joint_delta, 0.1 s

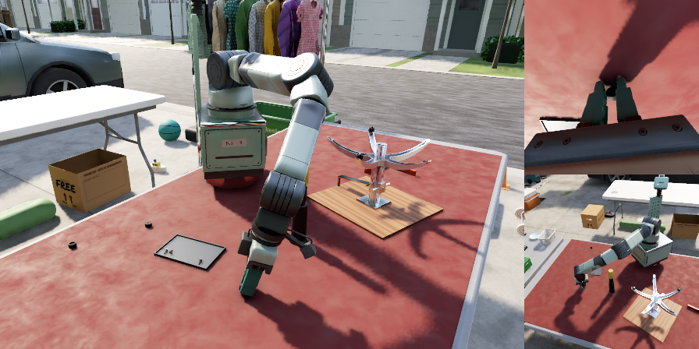R joints 62 83 -50 69 46 53 82, -37 -611 20, -29 6 -96, -21 -98 0, 18. Camera -134 -1239 548, 18 90 -40, 98 -19 1

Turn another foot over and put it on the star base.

R501504502496501498502496
